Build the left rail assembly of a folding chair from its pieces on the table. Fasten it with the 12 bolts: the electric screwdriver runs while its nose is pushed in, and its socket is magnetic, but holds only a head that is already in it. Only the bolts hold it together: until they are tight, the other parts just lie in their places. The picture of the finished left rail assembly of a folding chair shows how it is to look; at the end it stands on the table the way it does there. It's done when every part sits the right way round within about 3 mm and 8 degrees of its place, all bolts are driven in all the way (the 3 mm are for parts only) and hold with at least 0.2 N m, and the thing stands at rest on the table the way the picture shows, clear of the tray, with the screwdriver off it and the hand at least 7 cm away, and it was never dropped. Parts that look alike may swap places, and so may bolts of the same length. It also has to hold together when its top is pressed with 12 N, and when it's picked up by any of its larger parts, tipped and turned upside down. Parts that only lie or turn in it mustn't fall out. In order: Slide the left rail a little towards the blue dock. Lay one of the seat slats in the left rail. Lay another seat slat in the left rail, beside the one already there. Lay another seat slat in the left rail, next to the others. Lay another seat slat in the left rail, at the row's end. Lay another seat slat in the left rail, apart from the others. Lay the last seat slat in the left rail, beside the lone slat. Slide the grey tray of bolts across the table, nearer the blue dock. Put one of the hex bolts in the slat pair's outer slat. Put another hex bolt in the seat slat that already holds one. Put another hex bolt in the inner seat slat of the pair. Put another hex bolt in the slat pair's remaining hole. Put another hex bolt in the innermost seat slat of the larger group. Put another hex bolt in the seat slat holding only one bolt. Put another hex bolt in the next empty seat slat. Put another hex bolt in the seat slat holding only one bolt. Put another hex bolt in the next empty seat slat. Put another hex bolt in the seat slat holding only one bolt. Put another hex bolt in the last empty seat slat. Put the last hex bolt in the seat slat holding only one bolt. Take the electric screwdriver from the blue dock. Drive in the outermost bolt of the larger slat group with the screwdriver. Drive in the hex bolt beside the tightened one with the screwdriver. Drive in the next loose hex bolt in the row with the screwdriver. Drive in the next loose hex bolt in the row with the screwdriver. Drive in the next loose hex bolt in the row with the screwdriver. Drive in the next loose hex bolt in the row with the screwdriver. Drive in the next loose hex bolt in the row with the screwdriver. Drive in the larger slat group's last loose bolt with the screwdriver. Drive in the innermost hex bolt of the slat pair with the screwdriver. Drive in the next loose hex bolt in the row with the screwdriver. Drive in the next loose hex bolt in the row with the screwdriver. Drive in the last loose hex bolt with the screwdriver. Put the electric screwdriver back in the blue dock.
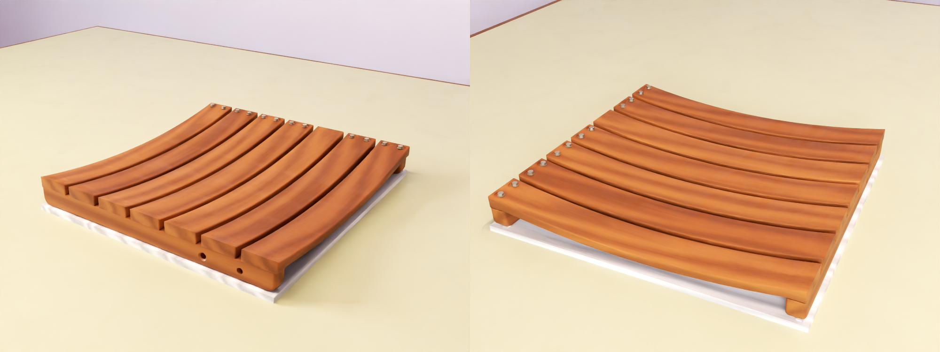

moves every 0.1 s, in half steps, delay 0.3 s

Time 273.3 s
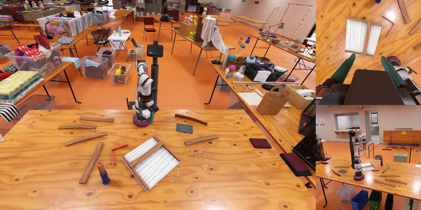C538 R489651410500600500426500567080

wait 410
R500504500500500500478
R500514500
R500528500501498502500
R501546498
R501564496503498503500
R501580496503498503500
R501592496503498503500
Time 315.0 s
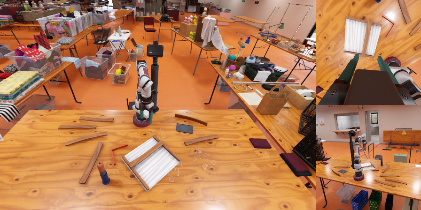C538 R489655410499600501425499566058

R501600496
R501602496499500502500
R499602496498502501500
R501602496498504499500
R504602495499508498500
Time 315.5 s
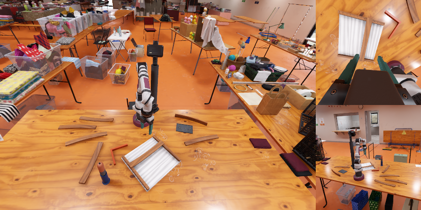C538 R489679409497600504424495565058

R506600495497508497500
R506598494495508496500
R505594491495510496500
R505582491497510497500
R504564495497508497500
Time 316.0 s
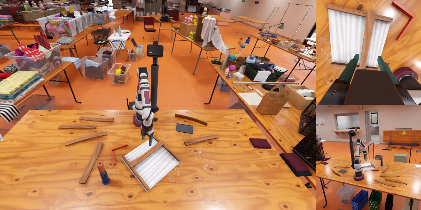C538 R490706408497600503428496569058

R501544496497506497500
R501528498496504499500
R501514498
hold
hold
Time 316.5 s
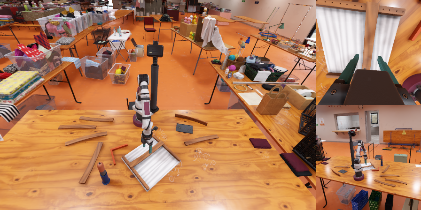C538 R491724407500600502433499574058

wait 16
R499504502
R499512502
R500522500
R500534500
R500540500
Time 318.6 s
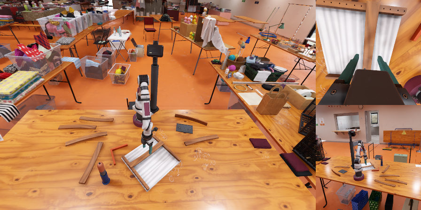C538 R491725407500600501433499574058

R500544500
R501540498
R500532500
R500522500
R502514501
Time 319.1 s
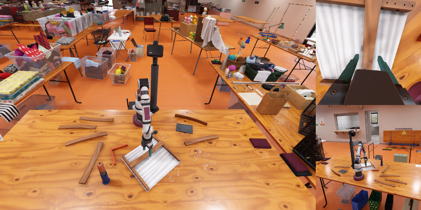C538 R491734407500600501433499574058

R502506499
R500502500
hold
R500500500500500500460
R500500500500500500460
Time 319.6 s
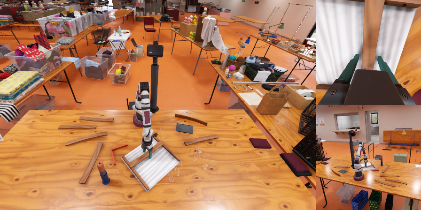C538 R491740407500600501433499574058

R500500500500500500460
R500500500500500500460
R500500500500500500490
R500500500500500500490
R500500500500500500490
hold
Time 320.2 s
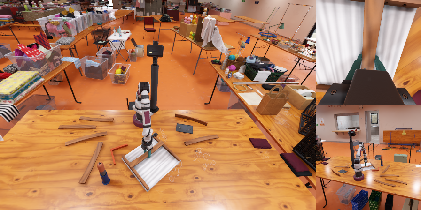C538 R491740407500600501433500574038

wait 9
R500500500500502500500
R501500498500506500500
R501498498500512500500
R501498496500520500500
R503498497500524500500
R503498497500528500500
R503498497500530500500
R504498495500528500500
R504498495500526500500
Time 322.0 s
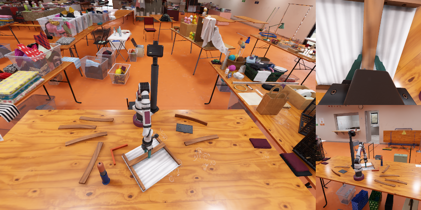C538 R492740406500600501444499583038

R502498494500522500500
R502498494501518498500
R501498496501514498500
hold
R500498500500504500500
